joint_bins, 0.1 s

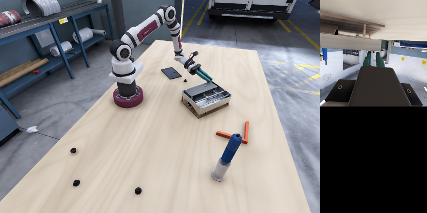R joints -55 60 103 -118 87 -43, 430 207 88, 85 -45 -27, 47 88 0, 14. Camera 400 -648 591, -23 71 -66, 95 30 0

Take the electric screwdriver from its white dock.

128 128 128 128 128 128 34
